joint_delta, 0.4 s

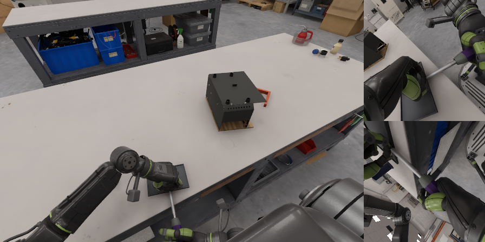R joints -15 50 -62 118 -138 -11 -43, 201 -16 38, 32 86 40, 33 30 -90, 0, tips 35 64 103, 20 39 66, 5 37 67, -9 32 64, -23 35 63. L joints 41 9 -65 89 71 -72 -40, 328 -105 2, -13 -2 -99, 23 97 -5, 0, tips 18 -43 104, 19 -53 107, 7 -45 63, -10 -43 56, -22 -42 51. Torso joints 397. Base. Head -26 46. Camera 92 -37 607, 62 -31 -72, -44 -90 0

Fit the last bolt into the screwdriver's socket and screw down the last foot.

R521500500497506509509500t499501500i500508491m499509491r499511488l501504482 L497500498496498502497500t500499500i500503499m500501503r500500501l501501501 B500500500 E501500
